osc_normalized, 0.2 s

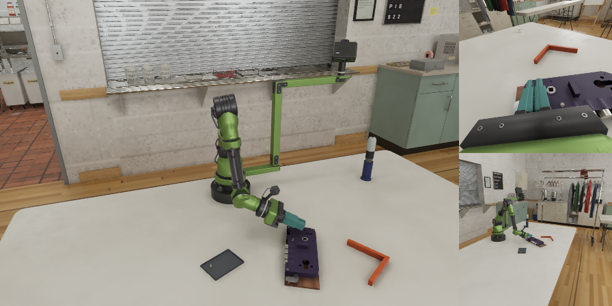R 363 135 61, 45 81 -37, 89 -46 5, 6. Camera 1160 -344 725, -88 26 -40, 29 96 -2

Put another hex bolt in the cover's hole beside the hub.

[-0.024, 0.147, -0.018, 0.160, -0.023, -0.036, 0.76]
